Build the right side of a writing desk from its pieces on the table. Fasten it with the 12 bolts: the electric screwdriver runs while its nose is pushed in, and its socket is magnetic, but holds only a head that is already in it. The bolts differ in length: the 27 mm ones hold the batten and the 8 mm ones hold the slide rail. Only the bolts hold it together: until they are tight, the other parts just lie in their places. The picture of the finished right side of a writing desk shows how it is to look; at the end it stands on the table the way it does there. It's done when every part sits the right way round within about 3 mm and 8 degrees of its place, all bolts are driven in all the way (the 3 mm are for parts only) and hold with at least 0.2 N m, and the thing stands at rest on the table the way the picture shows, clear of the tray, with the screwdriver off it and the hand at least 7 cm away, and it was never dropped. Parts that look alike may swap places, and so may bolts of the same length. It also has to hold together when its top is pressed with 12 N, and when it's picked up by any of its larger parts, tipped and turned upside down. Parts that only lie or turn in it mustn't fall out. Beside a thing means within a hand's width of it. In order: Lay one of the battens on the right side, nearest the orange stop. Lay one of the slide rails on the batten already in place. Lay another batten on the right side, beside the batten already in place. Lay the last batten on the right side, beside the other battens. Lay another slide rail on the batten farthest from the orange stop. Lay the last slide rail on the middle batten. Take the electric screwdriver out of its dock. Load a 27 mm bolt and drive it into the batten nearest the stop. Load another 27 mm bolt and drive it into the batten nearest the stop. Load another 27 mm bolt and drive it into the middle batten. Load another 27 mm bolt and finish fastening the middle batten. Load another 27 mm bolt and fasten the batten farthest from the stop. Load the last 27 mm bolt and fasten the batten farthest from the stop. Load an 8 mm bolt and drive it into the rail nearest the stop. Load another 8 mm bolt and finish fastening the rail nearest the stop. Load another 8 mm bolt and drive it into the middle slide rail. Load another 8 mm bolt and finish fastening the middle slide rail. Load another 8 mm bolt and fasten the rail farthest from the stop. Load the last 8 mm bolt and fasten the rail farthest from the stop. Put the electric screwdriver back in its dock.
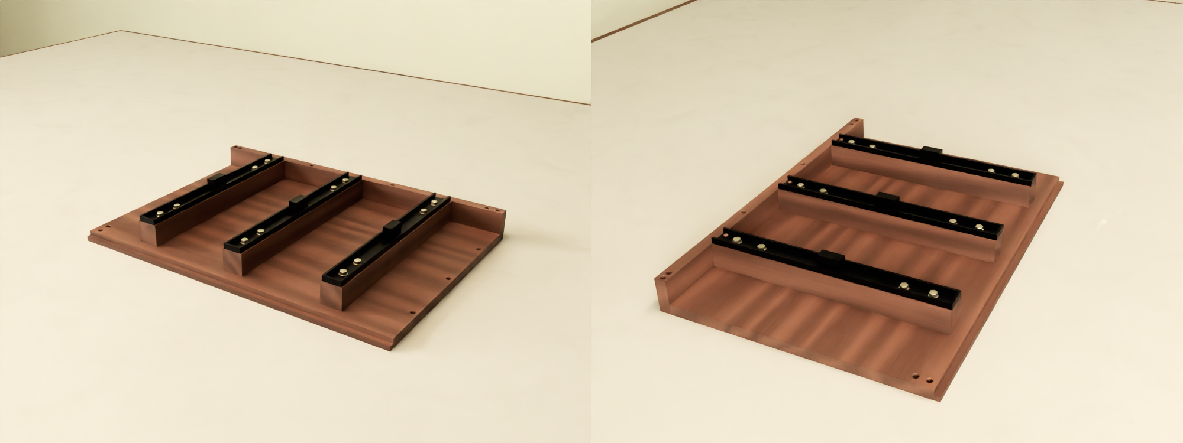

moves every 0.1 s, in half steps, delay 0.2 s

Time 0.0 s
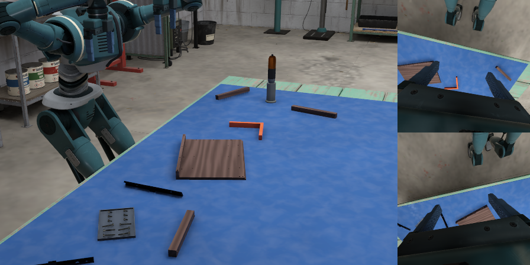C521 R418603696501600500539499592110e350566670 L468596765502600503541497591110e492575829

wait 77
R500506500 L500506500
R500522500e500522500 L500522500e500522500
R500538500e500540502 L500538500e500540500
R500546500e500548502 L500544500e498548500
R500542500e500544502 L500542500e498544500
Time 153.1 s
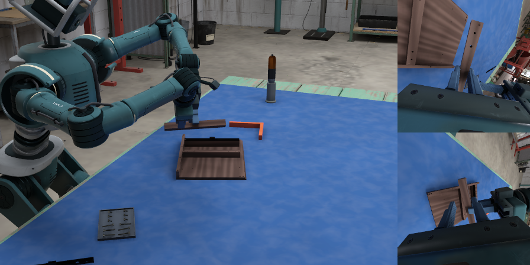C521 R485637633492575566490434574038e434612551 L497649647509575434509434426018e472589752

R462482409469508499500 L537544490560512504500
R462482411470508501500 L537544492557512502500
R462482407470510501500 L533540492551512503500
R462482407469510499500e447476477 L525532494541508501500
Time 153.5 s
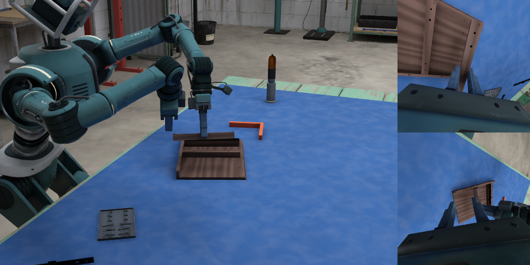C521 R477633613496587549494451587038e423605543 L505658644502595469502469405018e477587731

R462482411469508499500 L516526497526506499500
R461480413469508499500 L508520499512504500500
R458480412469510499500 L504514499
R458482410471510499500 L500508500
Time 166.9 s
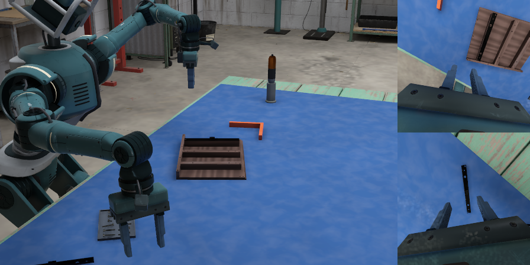C521 R472655485506600494409503460060e409607536 L493633712500600497495497400032e453579772

R500508498 L485466568
R500504500 L490476548
L495484529
L498492513
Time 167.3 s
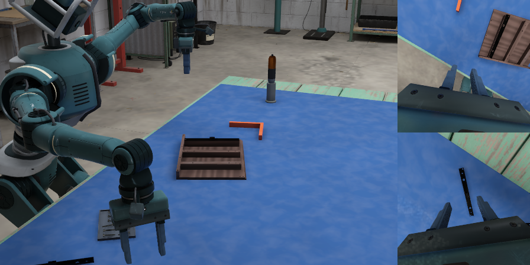C521 R472658483506600494406504466060e411608537 L489625728500600497495497400032e442584782

L499498504
hold
hold
hold
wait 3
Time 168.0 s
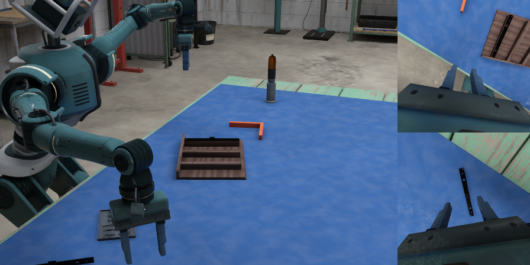C521 R472658483506600494406504466060e411608537 L489623730499600497495497400032e440585784

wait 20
R500502500500500500466
R498510502500500502500
R497524505503500504500
R493546507507500505500
R492564510509500507500
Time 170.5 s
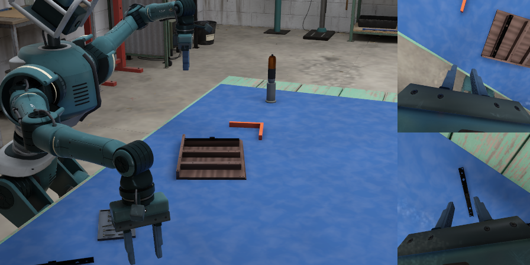C521 R472660484505600494406503466041e411609537 L489623730499600497495497400032e440585784

R494568511509500507500
R496562511507500505500
R497542505505500503500
R496522501
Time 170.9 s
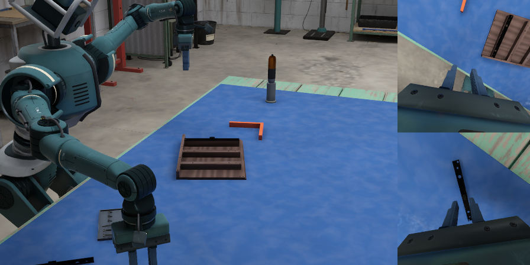C521 R470673486501600501406501466026e414614538 L489623730499600497495497400032e440585784

R498508500
hold
hold
hold
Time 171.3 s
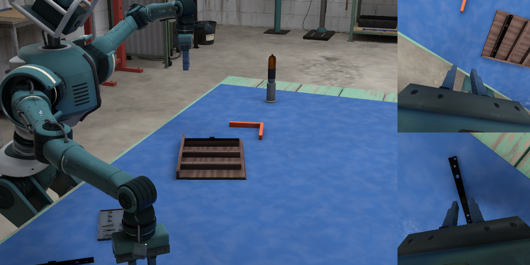C521 R470678486500600502406501466026e416617539 L489623730499600497495497400032e440585784

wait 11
R500504500
R502508500
R502512500
R502514500
R500516500
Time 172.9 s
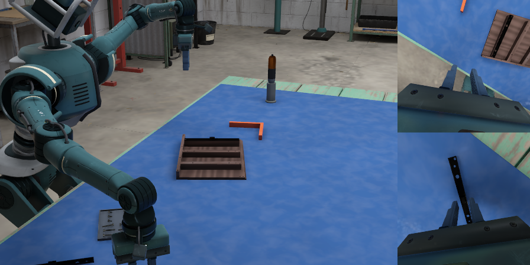C521 R470679486500600502406501466026e417617539 L489623730499600497495497400032e440585784

R500516502
R500510500
R500504498
hold
